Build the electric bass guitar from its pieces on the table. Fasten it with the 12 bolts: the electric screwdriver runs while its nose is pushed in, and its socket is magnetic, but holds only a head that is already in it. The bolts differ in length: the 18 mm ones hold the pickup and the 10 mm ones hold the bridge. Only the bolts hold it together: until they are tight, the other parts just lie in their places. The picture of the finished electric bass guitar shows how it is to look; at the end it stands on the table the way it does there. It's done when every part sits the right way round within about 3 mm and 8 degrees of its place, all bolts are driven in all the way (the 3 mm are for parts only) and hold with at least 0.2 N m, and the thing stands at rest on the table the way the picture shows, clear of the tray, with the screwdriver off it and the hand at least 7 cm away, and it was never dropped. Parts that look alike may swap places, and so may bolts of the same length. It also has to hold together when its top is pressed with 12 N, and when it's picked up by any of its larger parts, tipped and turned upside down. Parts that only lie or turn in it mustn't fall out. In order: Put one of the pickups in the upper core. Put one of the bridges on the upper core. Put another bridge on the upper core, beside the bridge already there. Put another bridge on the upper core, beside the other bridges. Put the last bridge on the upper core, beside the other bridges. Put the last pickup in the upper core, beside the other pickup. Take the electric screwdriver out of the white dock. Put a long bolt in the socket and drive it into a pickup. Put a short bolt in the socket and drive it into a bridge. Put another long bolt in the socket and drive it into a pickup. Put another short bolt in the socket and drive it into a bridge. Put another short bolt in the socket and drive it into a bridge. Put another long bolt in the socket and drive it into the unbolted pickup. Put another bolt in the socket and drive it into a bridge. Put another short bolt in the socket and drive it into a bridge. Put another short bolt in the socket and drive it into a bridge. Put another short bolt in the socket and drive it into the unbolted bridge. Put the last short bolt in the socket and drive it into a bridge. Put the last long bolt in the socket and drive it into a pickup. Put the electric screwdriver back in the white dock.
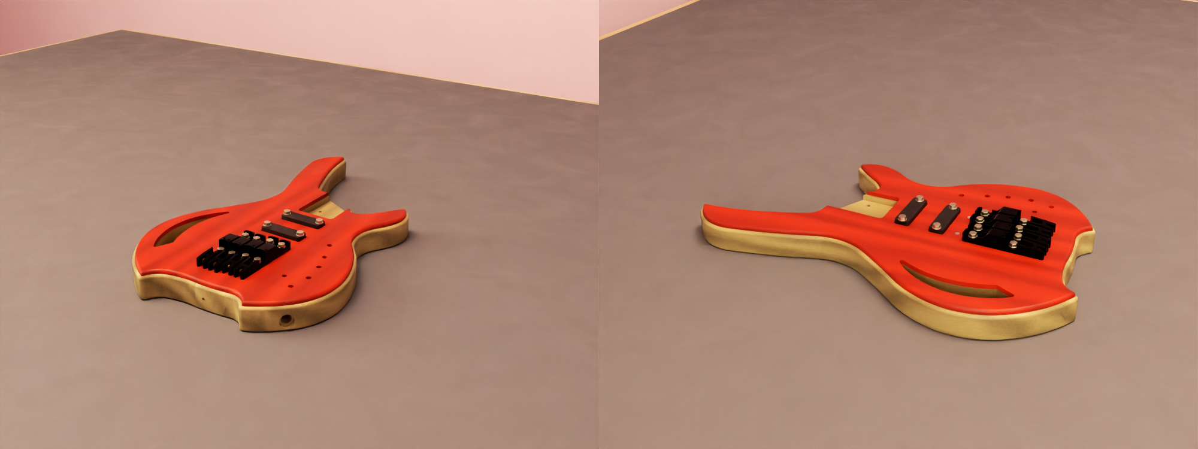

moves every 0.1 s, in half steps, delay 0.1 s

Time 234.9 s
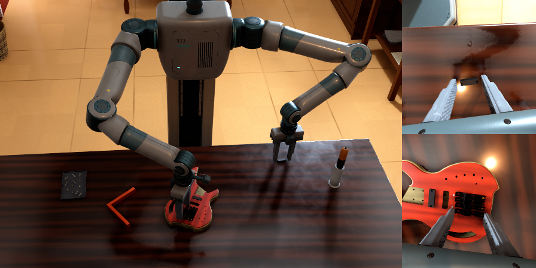C544 R491882538500600500466500406062e418790574 L597886613500600500598500520053e660779653

L500500502
hold
L500498502500500500460
R498500501 L498498501500500500460
L498498501500500500462
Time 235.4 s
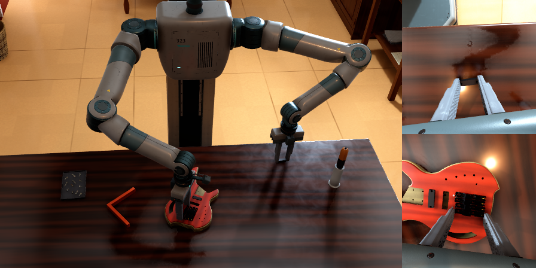C544 R492882538500600500466500406062e418790574 L597887613500600500598500520038e660779653

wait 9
R500500502
R504500501
hold
R500500502
R493498502
R498498500
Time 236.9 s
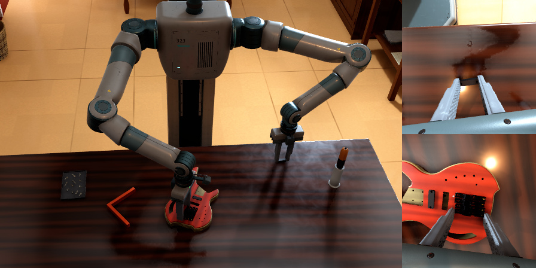C544 R492882538500600500466500406062e418790574 L596887613500600500598501520038e660779653

R501498496
R500498502
R497498505
R496498499
R497498495
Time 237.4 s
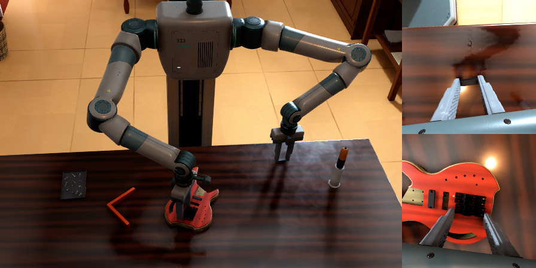C544 R492882538500600499466499406062e418790574 L597887613500600500598500520038e660779653

R500498502
R500498506
R497498503
R496498499
R502498500
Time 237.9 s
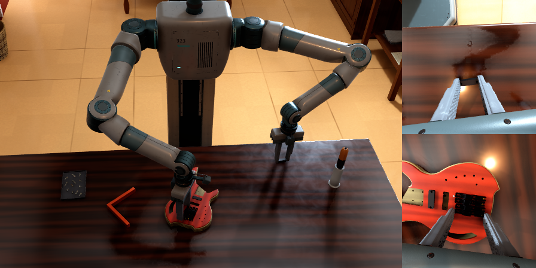C544 R492882538500600499466499406062e418790574 L597887613500600500598500520038e660779653

R505498503
R503500503
R499500504
hold
hold
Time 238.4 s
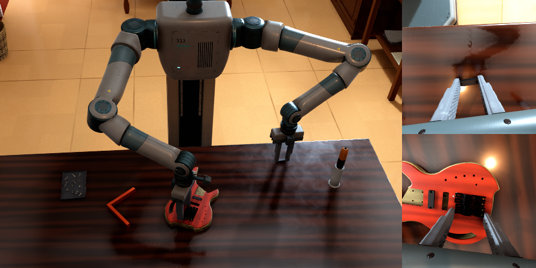C544 R492882538500600500466500406062e418790574 L596887613500600500598501519038e660779653

hold
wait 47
L496482499498502500500e501502504
R500498502500500500514 L491458496498504500500
R500498502500500500508 L470442480498508501500e495494486
L440440458498512501500
